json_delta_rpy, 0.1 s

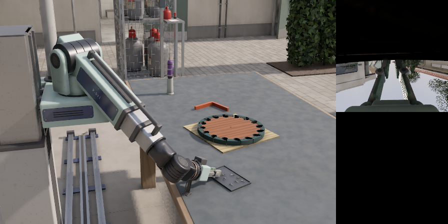R 510 -255 24, 76 48 -43, -54 84 -1, 13. Base. Camera 83 -1375 728, 21 91 -37, 97 -22 -1

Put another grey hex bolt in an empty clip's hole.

{"arm": {"rotation": {"roll": 0.0, "pitch": -0.1, "yaw": 0.1}}}
